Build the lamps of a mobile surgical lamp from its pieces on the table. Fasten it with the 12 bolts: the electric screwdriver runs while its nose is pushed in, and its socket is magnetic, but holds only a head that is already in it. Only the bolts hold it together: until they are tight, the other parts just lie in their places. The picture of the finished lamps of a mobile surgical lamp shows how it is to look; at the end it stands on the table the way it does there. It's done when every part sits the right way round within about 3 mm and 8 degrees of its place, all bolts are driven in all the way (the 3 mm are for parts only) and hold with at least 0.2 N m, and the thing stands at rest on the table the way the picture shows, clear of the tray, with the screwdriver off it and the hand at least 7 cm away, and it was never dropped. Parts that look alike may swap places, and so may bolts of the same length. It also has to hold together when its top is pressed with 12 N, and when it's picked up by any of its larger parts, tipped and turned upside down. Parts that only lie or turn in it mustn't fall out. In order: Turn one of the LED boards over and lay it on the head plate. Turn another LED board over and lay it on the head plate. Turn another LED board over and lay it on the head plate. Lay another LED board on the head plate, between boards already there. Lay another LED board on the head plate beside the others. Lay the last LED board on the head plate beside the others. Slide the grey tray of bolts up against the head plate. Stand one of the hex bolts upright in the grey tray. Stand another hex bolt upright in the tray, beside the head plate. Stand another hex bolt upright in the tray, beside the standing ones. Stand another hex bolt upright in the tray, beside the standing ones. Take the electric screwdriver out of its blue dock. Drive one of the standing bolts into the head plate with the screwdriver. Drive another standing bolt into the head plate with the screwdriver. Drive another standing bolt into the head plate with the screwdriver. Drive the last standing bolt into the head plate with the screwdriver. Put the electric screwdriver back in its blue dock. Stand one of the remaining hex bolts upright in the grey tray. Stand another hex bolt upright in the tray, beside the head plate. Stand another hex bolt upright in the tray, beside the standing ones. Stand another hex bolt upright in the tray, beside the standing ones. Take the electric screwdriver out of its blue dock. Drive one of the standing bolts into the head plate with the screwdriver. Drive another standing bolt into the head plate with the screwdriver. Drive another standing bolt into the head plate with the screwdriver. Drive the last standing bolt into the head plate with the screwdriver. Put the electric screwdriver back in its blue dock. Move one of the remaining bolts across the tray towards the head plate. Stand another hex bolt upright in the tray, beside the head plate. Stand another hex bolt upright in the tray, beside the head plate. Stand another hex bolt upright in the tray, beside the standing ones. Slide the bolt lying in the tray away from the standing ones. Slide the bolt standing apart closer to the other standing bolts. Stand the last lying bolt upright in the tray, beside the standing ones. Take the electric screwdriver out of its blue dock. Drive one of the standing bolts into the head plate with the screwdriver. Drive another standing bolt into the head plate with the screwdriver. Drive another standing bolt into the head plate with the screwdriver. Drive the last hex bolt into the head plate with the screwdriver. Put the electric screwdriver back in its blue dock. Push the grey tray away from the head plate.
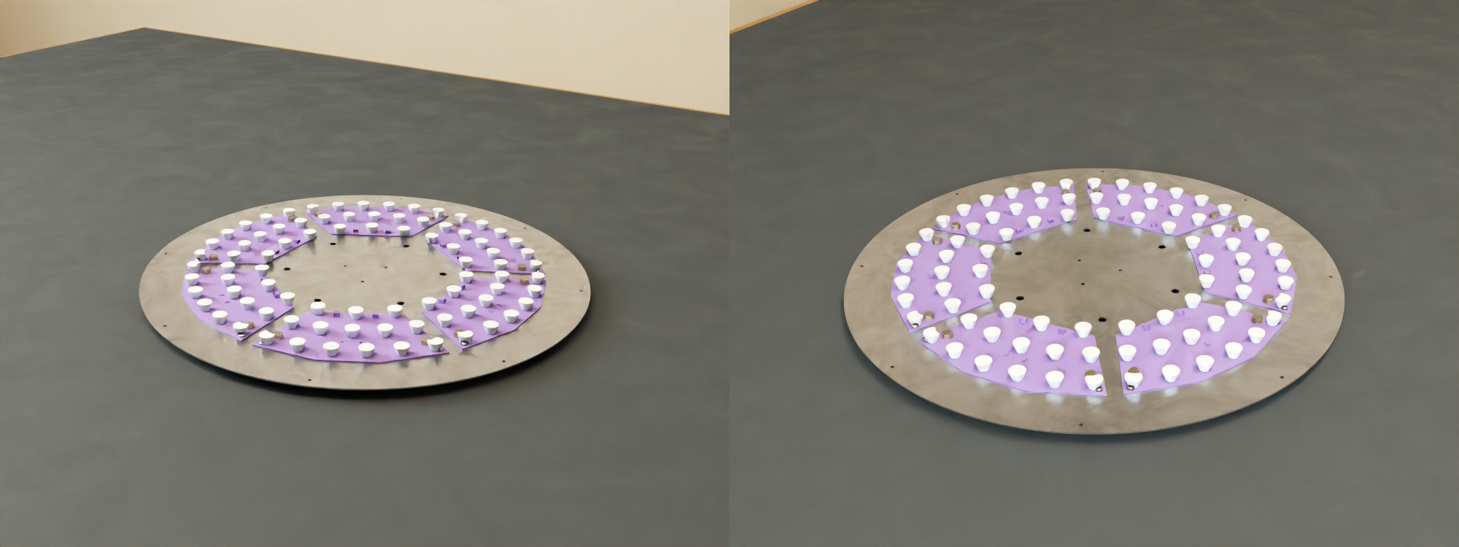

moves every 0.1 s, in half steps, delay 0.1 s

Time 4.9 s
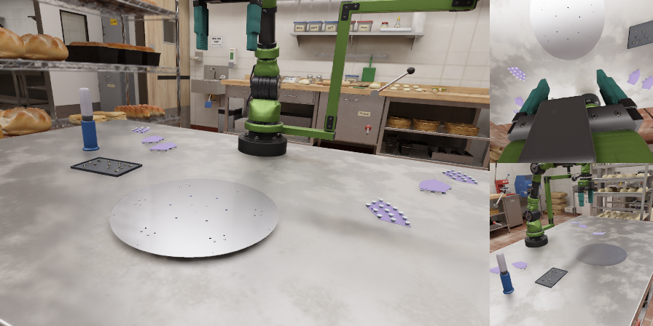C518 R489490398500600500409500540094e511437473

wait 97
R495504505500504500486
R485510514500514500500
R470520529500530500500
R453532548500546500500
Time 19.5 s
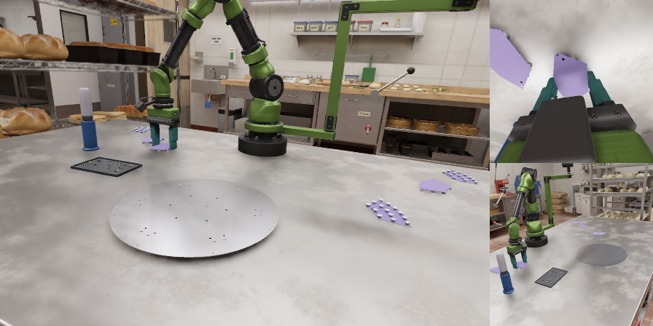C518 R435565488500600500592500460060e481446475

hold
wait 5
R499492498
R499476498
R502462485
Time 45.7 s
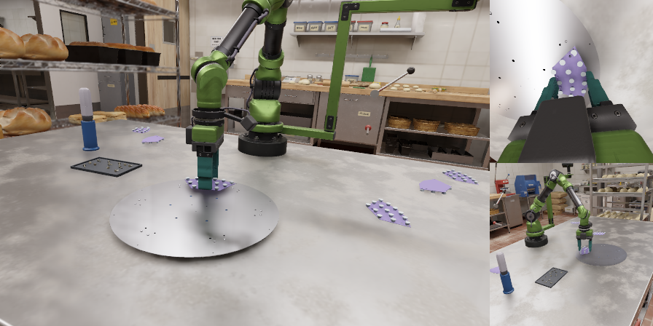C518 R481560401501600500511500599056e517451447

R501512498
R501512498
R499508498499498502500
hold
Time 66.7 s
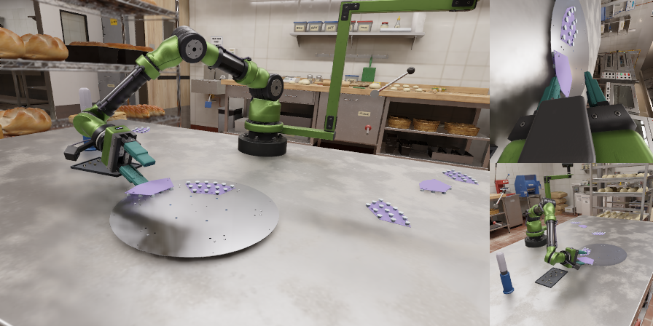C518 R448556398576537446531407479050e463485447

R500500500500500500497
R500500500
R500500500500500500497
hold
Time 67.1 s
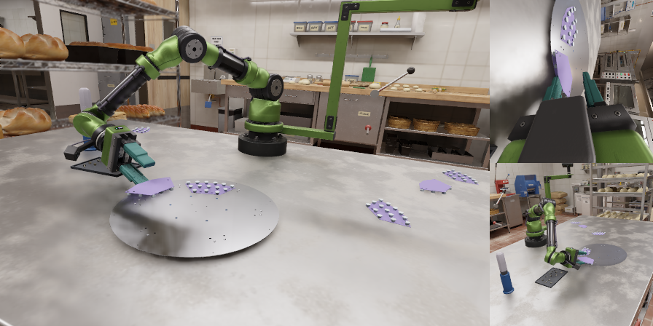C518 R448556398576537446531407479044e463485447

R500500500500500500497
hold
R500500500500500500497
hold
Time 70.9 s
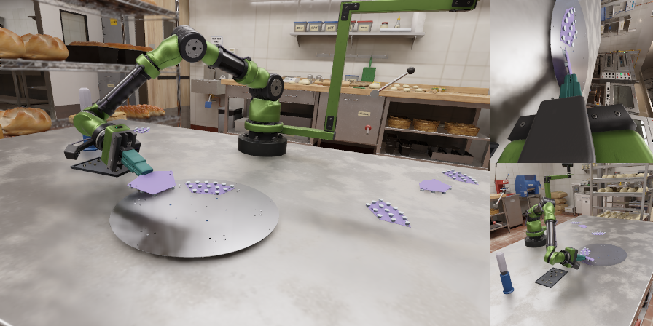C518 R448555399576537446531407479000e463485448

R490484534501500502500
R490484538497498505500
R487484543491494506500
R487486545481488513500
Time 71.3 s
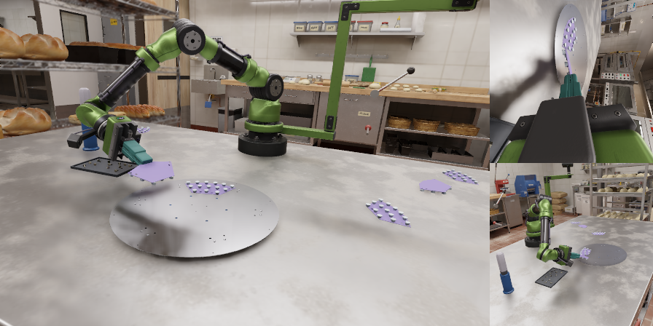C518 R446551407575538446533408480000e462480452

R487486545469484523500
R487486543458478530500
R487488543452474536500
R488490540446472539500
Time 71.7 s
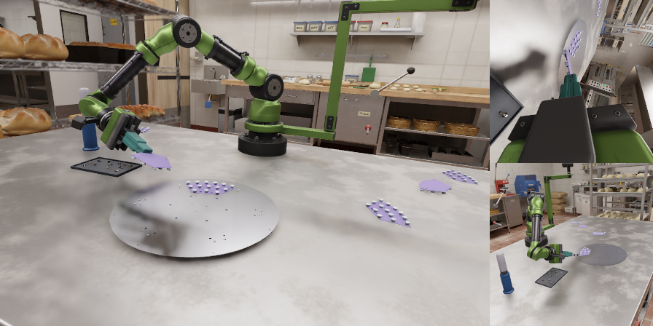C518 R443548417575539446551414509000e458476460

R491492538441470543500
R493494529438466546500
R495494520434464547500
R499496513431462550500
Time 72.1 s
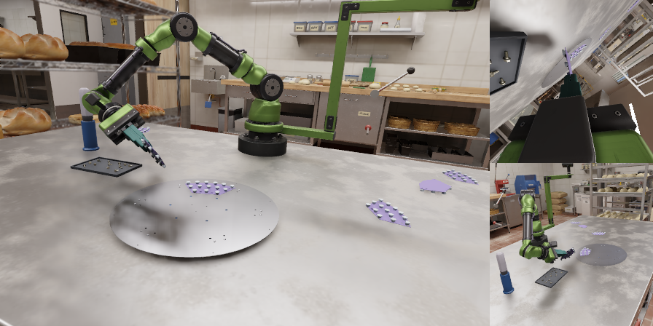C518 R441547424575539446566456561000e454473473

R502498506429462550500
R500500500429462550500
R500504500429462552500
R500506500429462552500e495502512
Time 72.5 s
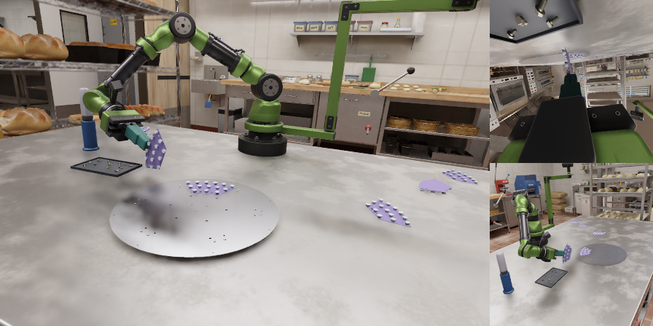C518 R441547425575540447553512584000e452473479

R500508500431462550500e499504496
R499508498434464547500e498506499
R498510501436466546500e496506501
R499512502442466545500e498504494
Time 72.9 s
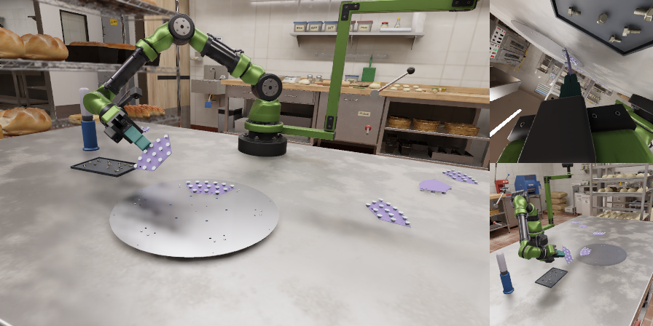C518 R441548425574540446516567572000e451473480

R500514500445468542500
R502514499452472536500e496508499
R500516500456476530500e497508495
R500518500467482523500
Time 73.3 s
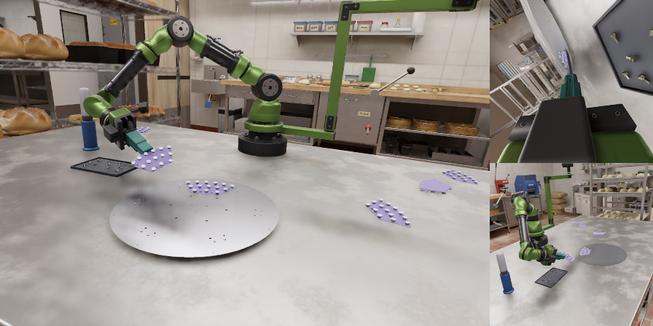C518 R441551425574541447479589540000e451475480

R498520501478488518500
R500522500488492509500e497512490
R500524500
R499520498501500502500
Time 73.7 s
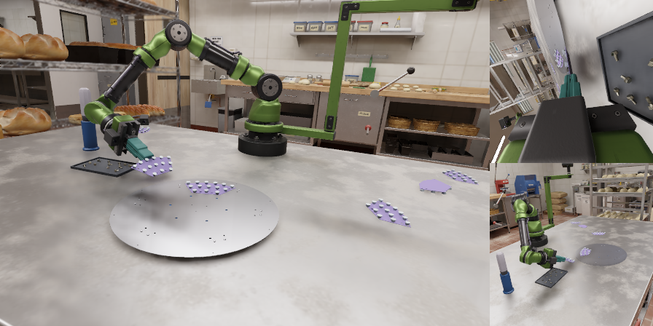C518 R441556425574542447466591524000e449478479

R500514500501500502510
R500508500500500500500
R500504500
hold
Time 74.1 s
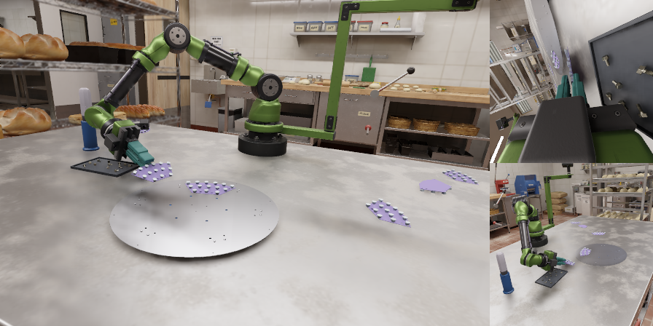C518 R441559425574542447466591524010e449480478

hold
R500504500
R500508500
R500510500
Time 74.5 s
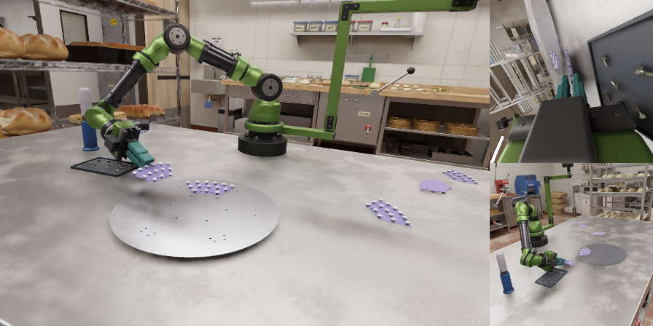C518 R441559425574542447466591524010e449480478

R500510500
R499508502501500502500
R497504503503500503500
R493502506509500512500
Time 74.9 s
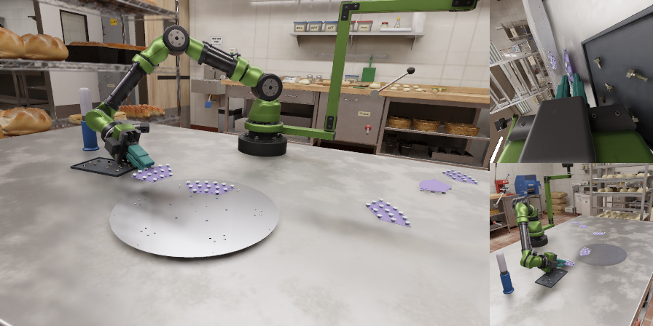C518 R441561426574543447465590525010e448481478

R489502507516500523507
R491498506520500528500e536446474
R497494503520500530514
R500496500520500530500
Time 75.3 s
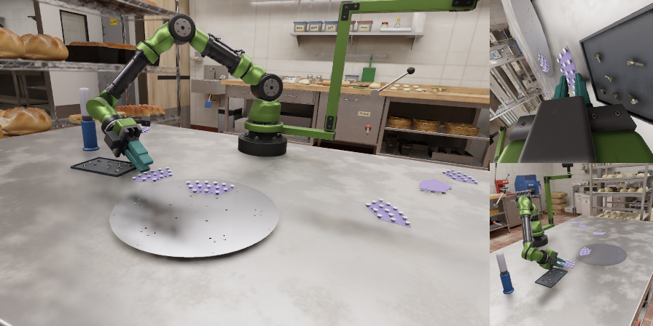C518 R439561426563563455449578536024e455471473

R500498500520500530511
R505496497520500530500
R505496497523500531516
R512494491526500534500
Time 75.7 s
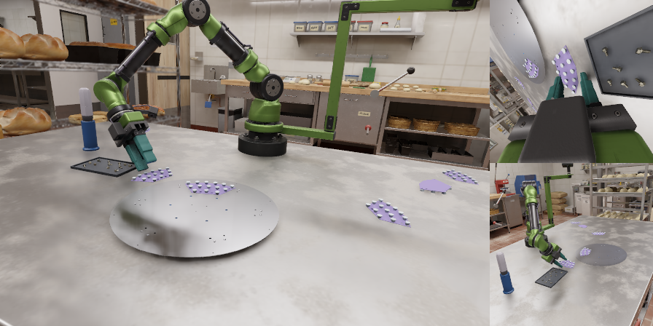C518 R440560426549580465435560546042e463463470

R516496490530500542518
R518498489531500546500
R515502488531498546513
R513504488530500542500
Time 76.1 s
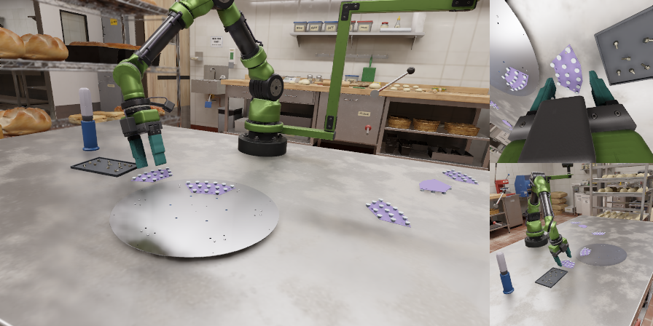C518 R443560424521596484421526556074e479452463

R512506491526500534500
R509504494514500521500
R503502497
hold
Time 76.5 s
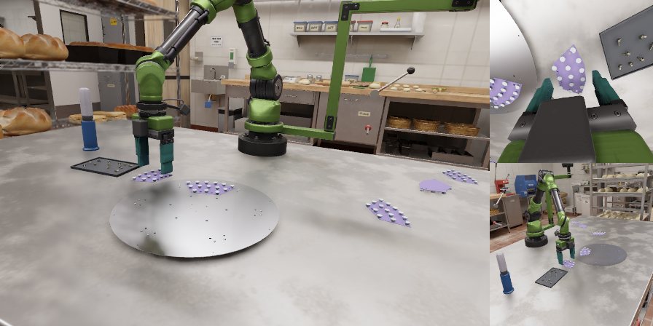C518 R445561422500600499418501558078e492450456

R500500500502500499500
hold
R500500500500500500500
hold
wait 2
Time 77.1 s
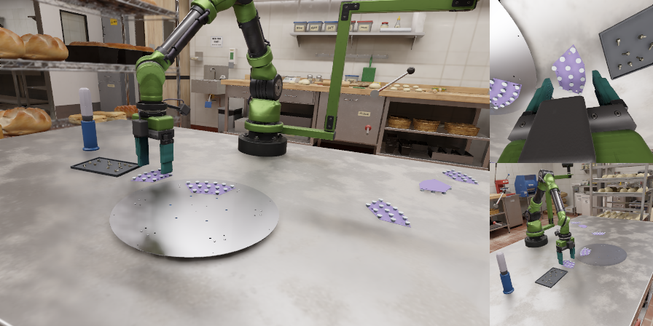C518 R445560422500600499419500558078e492450455

hold
R500504500
R500514500
R502520499
R502518499
R499512498500502500500
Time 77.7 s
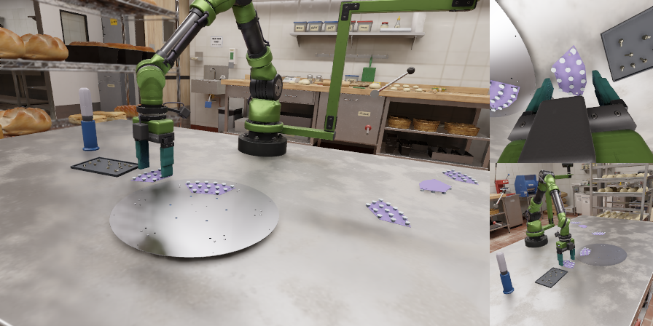C518 R446563422500600499418500558078e491451454

hold
hold
R500500500500500500476
hold
hold
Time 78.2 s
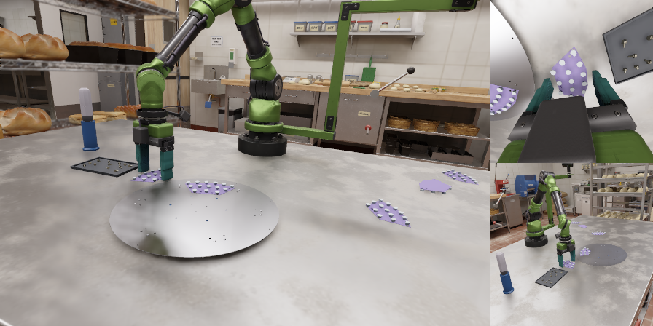C518 R445565422500600500419500559078e491452453

hold
hold
hold
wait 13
R500488500500498500500
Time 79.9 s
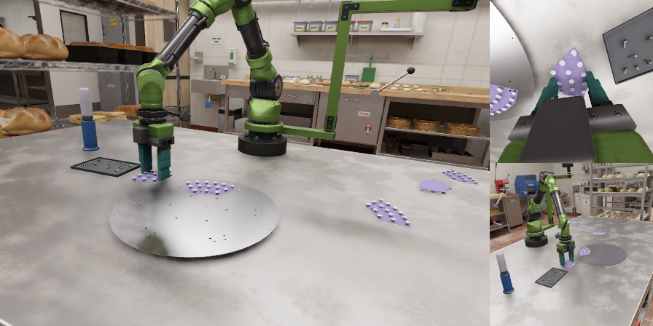C518 R445565422500600500419500559056e491452453

R501470498
R506460476500486500500
R513462439500468500500
R517472410500452500500
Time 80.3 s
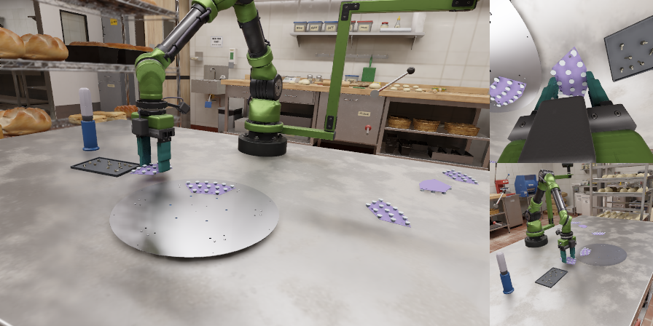C518 R446558418500600499415501552056e492450455

R521488399500446500500
R521498395500442500500
R523502392500442500500
R522500390498442501500
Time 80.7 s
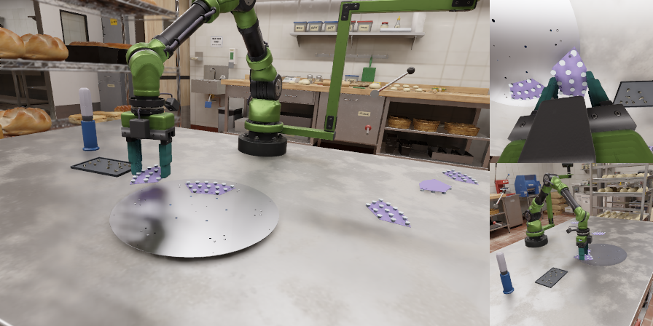C518 R451556396500600500401500513056e492455448

R520500391498442501500
R519502400498446501500
R518508412498454501500
R513516439498466501500
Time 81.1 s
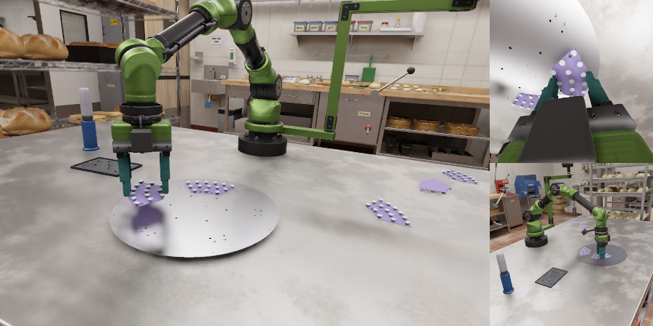C518 R455556374501600500404500471056e490467438

R508526467498482501500
R503524487498494501500
hold
R500502500
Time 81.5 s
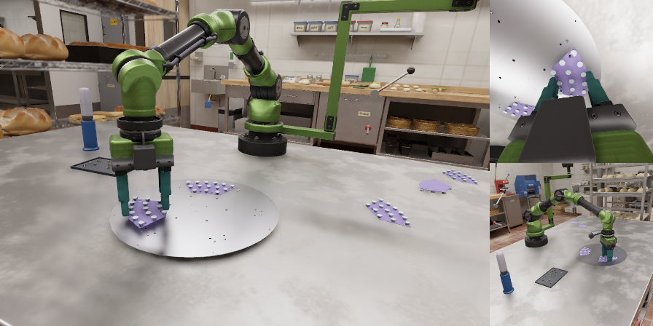C518 R457561367500600499409500460056e489476433

hold
hold
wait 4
R500508500
R501514502
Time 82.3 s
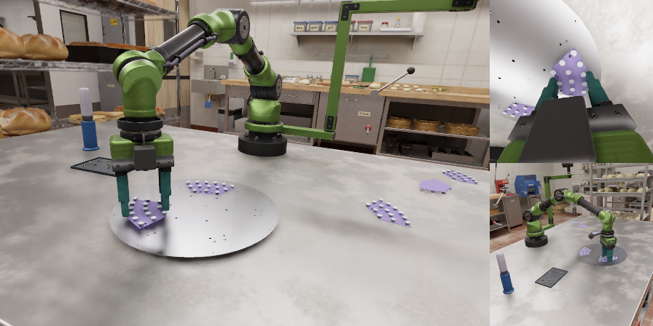C518 R457561367500600499408500460056e489476433

R501512502
hold
hold
hold
hold
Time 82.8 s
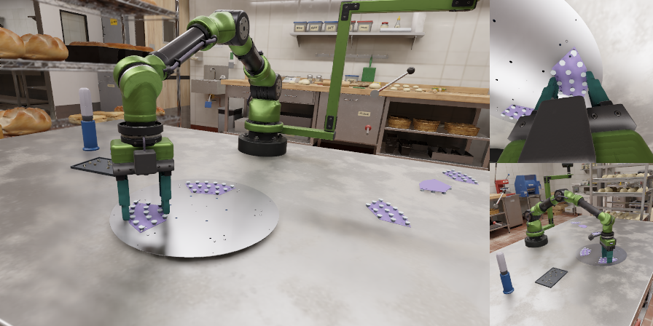C518 R457563367500600499408500460056e489476433

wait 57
R500500500500500500511
hold
hold
hold
hold
hold
R502490501
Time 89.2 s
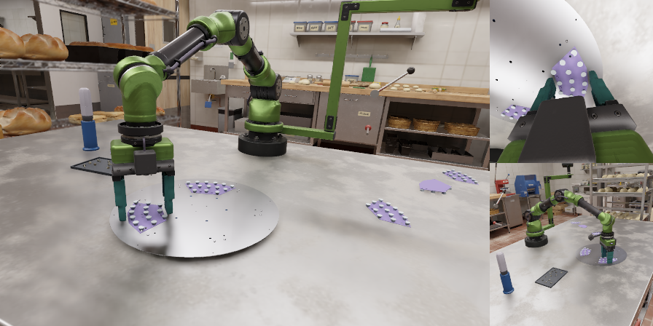C518 R457563367500600499408500460067e489476433

R507470502
R527462509500506500513
R561466521500514500500
R587478530502518499500
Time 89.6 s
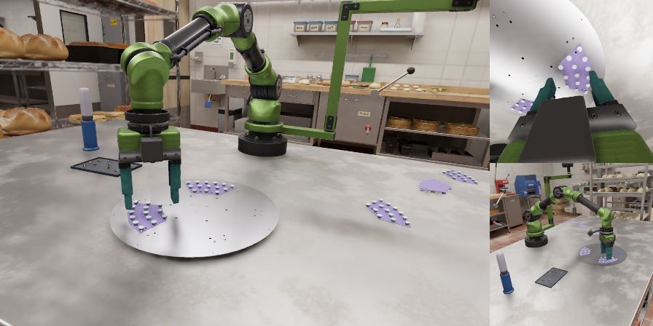C518 R461557369500600499407500463068e491472434

R598488534502520499500
R601496535500522500500
R602498535500524500500e562458523
R602500533502522499500
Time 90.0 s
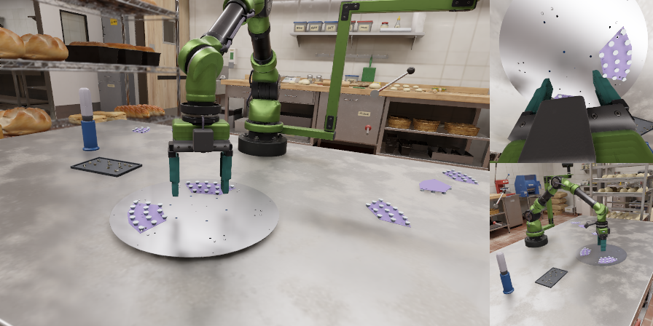C518 R483554376500600499402500478080e503459440

R601500531502522499500
R600500531500522500500
R601498535500522500500
R602498535501522498500
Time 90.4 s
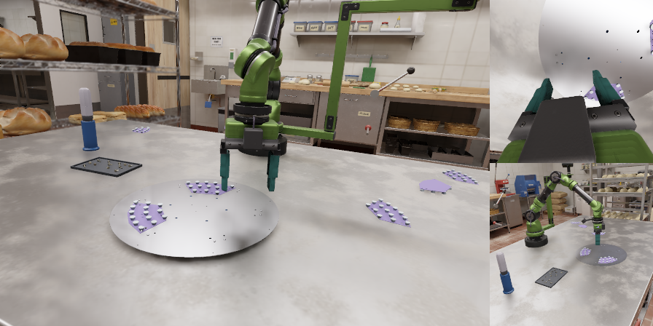C518 R505554383500600499400500495080e515452445

R604496532501522498500
R601498531500522500500
R600500531500522500500
R600502533502522499500
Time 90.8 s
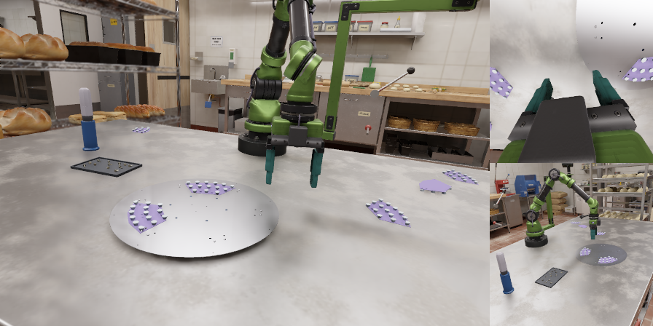C518 R527554390500600499401500512080e525448451

R601500535500522500500
R601502535500522500500
R602502533499522498500
R602502535501524498500e533502514
